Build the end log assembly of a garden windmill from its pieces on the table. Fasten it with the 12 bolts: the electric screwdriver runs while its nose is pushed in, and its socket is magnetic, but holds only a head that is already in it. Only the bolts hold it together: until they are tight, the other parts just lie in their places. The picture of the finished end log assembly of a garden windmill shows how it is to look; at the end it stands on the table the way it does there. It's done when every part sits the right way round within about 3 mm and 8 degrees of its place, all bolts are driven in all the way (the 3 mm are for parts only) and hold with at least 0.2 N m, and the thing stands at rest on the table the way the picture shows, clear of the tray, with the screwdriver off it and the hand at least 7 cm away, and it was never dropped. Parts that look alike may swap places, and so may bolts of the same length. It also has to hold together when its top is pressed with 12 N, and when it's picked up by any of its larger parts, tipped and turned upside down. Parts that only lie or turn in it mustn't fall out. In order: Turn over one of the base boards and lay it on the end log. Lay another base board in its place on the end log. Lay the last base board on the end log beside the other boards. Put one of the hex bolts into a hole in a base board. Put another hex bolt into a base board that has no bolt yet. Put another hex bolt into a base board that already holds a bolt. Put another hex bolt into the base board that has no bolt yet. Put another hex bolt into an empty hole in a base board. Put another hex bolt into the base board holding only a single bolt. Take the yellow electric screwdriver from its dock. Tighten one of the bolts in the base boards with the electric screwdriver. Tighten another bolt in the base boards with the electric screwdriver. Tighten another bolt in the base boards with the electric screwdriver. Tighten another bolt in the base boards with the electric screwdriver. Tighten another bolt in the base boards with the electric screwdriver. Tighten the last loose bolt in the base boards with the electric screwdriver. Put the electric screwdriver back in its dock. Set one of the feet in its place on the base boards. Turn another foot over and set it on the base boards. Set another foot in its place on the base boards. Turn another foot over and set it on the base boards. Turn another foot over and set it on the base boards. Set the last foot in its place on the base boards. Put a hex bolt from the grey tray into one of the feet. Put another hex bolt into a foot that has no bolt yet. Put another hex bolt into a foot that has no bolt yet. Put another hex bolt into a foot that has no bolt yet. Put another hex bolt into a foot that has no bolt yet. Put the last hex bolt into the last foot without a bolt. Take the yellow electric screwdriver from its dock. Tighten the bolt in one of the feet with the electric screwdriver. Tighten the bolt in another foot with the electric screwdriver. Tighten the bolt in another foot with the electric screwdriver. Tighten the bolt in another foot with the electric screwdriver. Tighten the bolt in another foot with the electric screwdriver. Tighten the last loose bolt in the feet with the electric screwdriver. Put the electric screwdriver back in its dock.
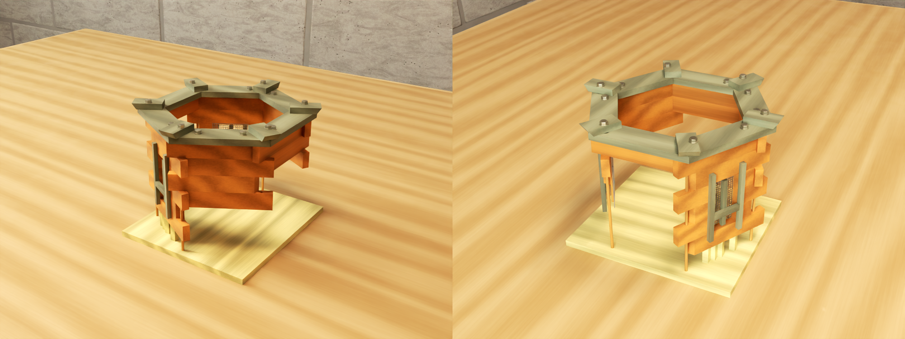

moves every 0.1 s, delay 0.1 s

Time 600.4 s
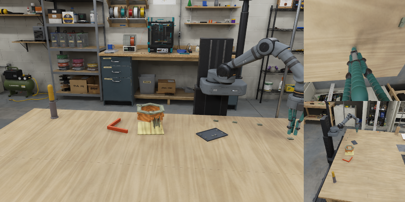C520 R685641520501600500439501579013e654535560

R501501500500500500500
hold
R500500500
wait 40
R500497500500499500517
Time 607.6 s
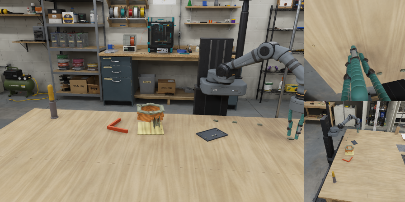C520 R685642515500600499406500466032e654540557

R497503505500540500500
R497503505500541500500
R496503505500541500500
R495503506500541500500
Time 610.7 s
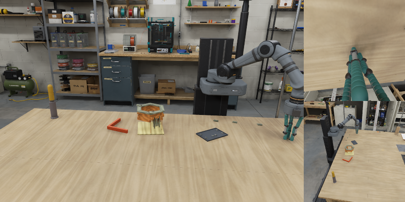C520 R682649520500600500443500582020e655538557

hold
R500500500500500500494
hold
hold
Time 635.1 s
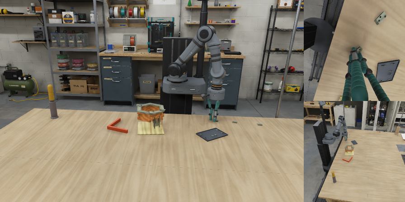C520 R597649580500600500590500456019e578521591

R496483496503497507500
R494487493506494513500
R492492490507492518500
R490495490507492521500
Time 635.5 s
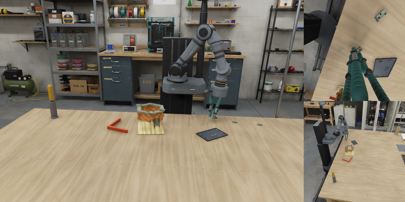C520 R595642578487599506591515462019e577519591

R489495490506491522500
R489496490506491522500
R490496490505491522500
R490496490504491522500
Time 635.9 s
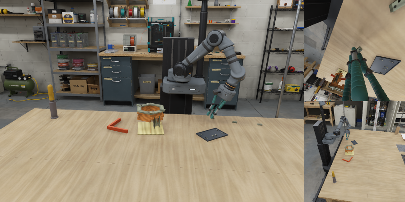C520 R590640573456589513586546476019e591526584

R490496490503491522500
R490496490503491522500
R491498491503490522500
R491500491502490521500
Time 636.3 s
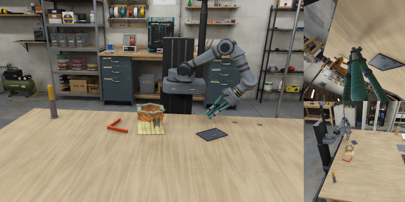C520 R587638570432572512572569488019e607538581

R490503492501491521500
R490507492500491521500
R491509492500492520500
R492509493500493517500
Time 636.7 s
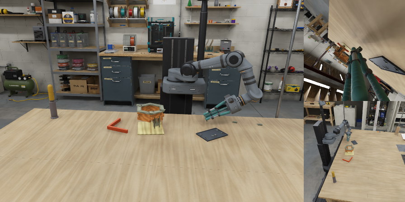C520 R582640566410544502544590500019e620555580

R493507495499494513500
R495505497499495509500
R498503498499497505500
R499501499500499502500
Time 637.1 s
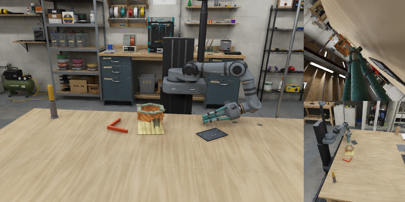C520 R579643564404527495527596502019e627569581

hold
hold
hold
R500501500
R500503500
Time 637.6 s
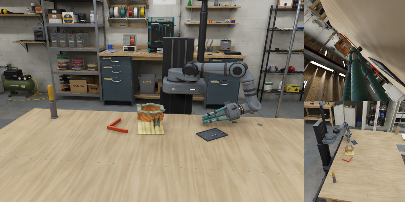C520 R579643564404526494526597502019e627571581

R500503500
R500503500
R500503500
R499502500
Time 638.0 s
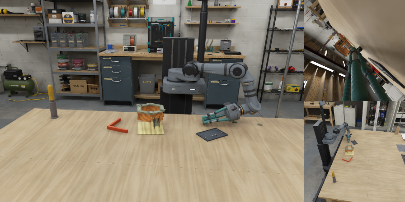C520 R579644564404526494526597502019e627572581

R500500500
hold
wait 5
R502502500
R504503500
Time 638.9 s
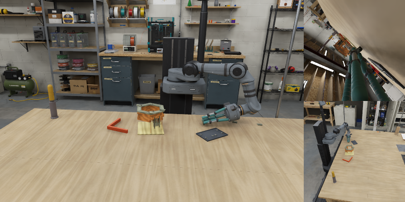C520 R579644564404526494526597502019e627572581

R507504501500499498500
R508503500501499496500
R508503500501500491500
R506501500501500485500
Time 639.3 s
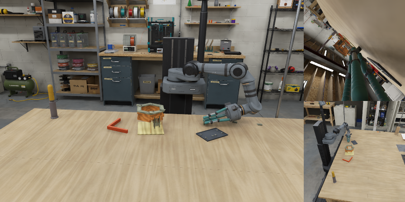C520 R581644564404527493527596502020e628572582

R505500500502500483500
R505500501502501483500
R505501501501501483500
R504502500501501482500
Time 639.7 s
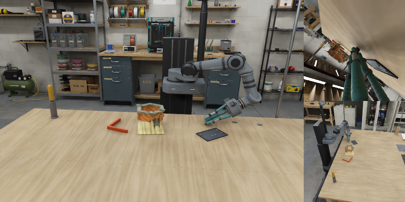C520 R584645564413549494549587504020e623558582

R502502500502501482500
R502502500502500483500
R502503500502500483500
R502504500502500483500
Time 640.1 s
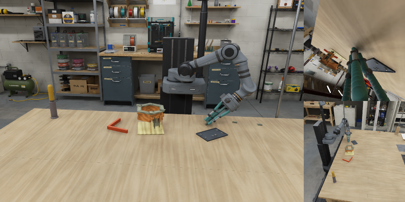C520 R585646564429570495570571505020e612543582

R501503500502500483500
R500501500501501483500
R499502500502501482500
R499504500502500482500
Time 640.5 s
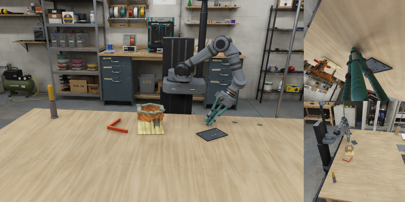C520 R585647564449586496586551505020e598532583

R499504500502500483500
R498503500502500485500
R499502499502500490500
hold
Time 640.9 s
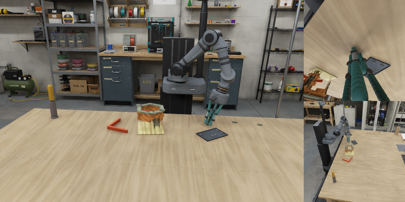C520 R585648564473596497596527506020e583525583

hold
R500501500
hold
hold
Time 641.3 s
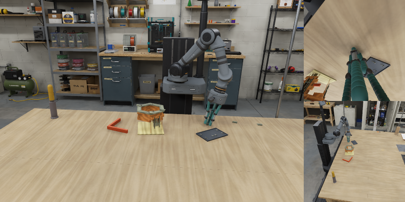C520 R585648564476597498597524506020e581524582

hold
R500501500500500500515
R500501500500500500508
hold
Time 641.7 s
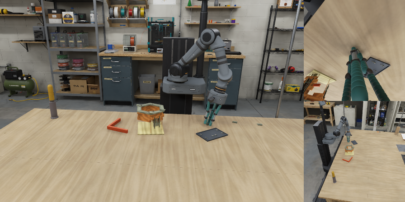C520 R585648564476597498597524506025e581524582

hold
R500499500
R500497500
R500493500500501500504
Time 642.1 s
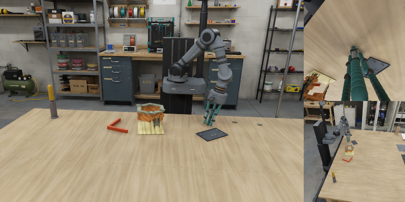C520 R585648564476597498597524506028e581524582

R499487500499504500500
R498485500497512499500
R498490500494525498500
R497496500492536497500
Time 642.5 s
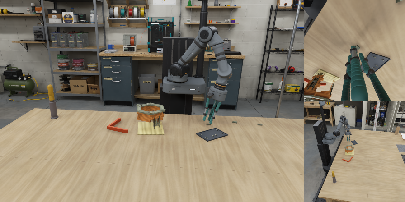C520 R585643564477597498597523492032e578521584

R498499500491541497500
R497499500491543497500
R498499500491544497500
R498499500492545497500
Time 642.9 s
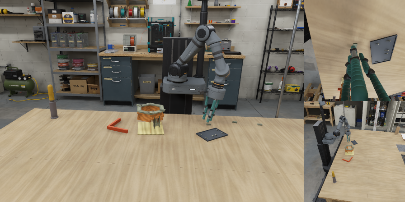C520 R583642564480598498574514434032e575519585

R497500500493545497500
R497500500493544497500
R497500501493544497500
R497500501493545497500
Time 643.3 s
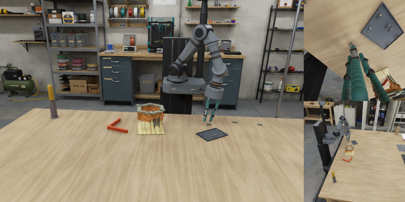C520 R582642564484599499517502401032e572519585

R497500501493545497500
R497500501494545497500
R497499500495545496500e488499501
R496499500495545496500
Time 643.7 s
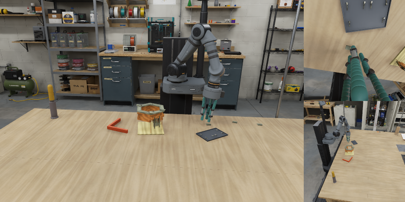C520 R581642565488599499451494413032e569518586

R497500500496544497500
R498500500496544497500
R497501500497545497500
R496501501497545497500
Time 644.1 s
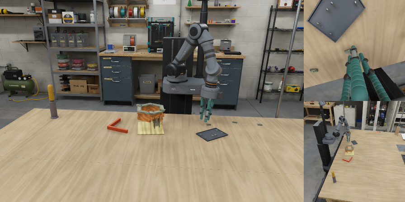C520 R580642564493600500407493464032e565517586

R496500501497545497500
R498500500498545497500
R498500501499545498500
R498500500499542498500
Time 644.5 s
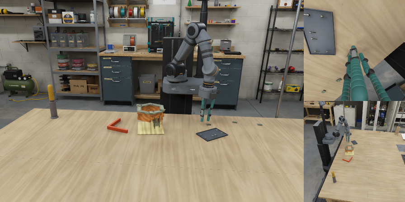C520 R578642565497600500405497531032e562516586

R498499500499537498500
R498499500499532498500
R498500500500526498500
R499501501500519499500
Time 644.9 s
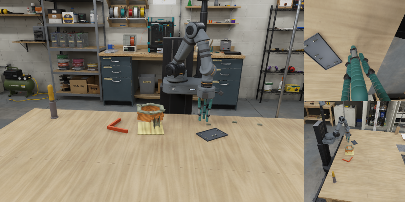C520 R578642565500600500435500576032e560516586

R499500500500509500500
R500500500500502500500
hold
hold
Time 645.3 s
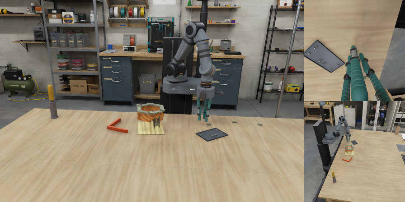C520 R577642565501600500445501583032e560515586

hold
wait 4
R505503499500501500500
R512509498
R513514498500501500500e513511491
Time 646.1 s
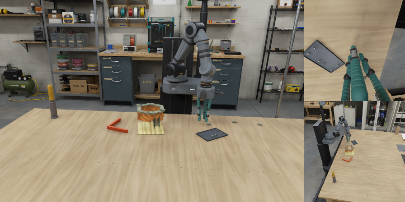C520 R578642565501600500445501584032e561516585

R509516498
R504511499
hold
hold
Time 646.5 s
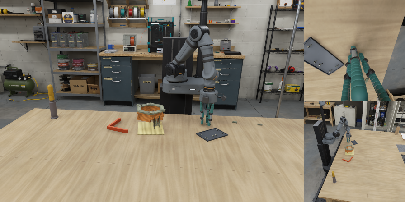C520 R582648564500600500446500584032e566520581

hold
hold
R500501500
R500502500
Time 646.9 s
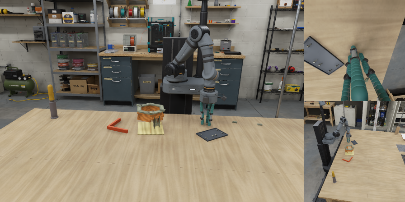C520 R582648564501600500446501584032e566520581

R500503500
hold
R500502500
R500502500
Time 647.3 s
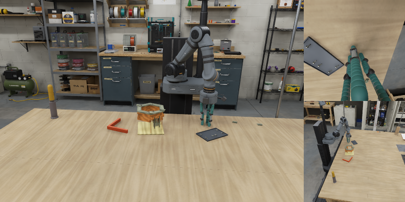C520 R582649564501600500446500584032e566521581

R500500500
hold
hold
hold
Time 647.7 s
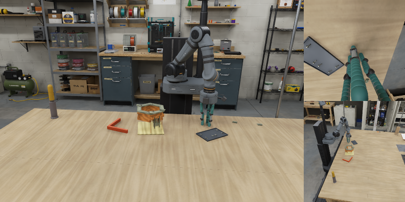C520 R582649564501600500446501584032e566521581

hold
hold
R500500500500500500483
hold
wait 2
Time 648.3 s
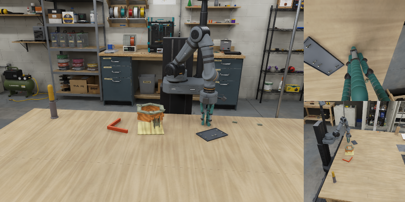C520 R582649564501600500446501584021e566521581

hold
hold
R500500500500500500494
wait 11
R500493500500501500500
R499483500
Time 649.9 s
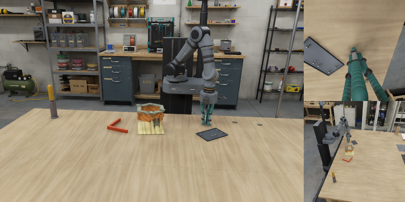C520 R582649564501600500446501584020e566521581

R492476498500506500500
R480472494500513500500
R470471491500519500500
R463472490501521500500
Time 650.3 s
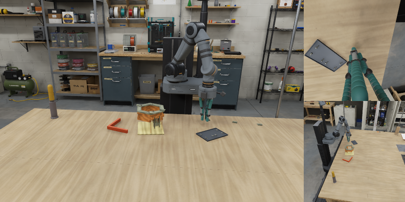C520 R578639563501600499454501589020e558515586

R460472491501522501500
R459471491500523501500
R459471493500523501500
R460471496500522501500
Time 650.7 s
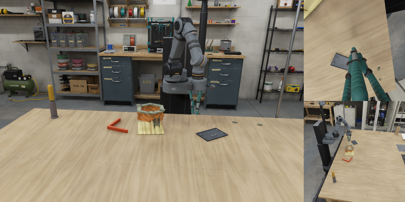C520 R562627559501600499486501599020e543509595

R460471498501522501500
R459470500501522501500
R457474502501522501500
R456480505500522501500
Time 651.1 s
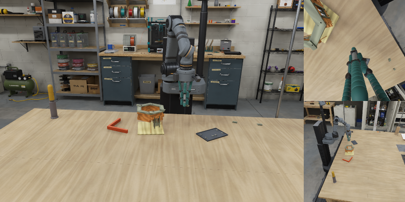C520 R544614558501600499519501598020e531507606

R455488507500523501500
R453494510501523501500
R452498513501522501500
R453500516500522501500e483500513
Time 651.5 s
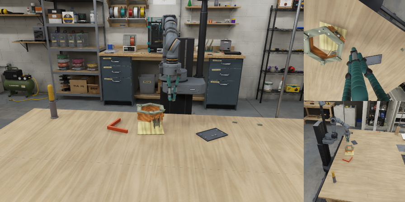C520 R525608561501600499551500586020e524506614

R455501519500522501500
R457500520500521500500
R465503518500518500500
R474509515501514501500
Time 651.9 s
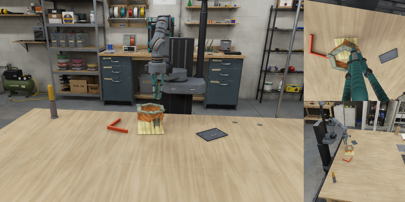C520 R505608570501600499576500565020e518506620

R484514509501509501500
R493515503500504501500
R498511500
hold
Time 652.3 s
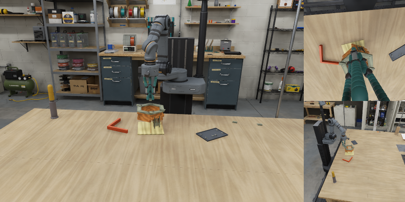C520 R497613574501600499585500553020e515506620

hold
R500500500
hold
hold
hold
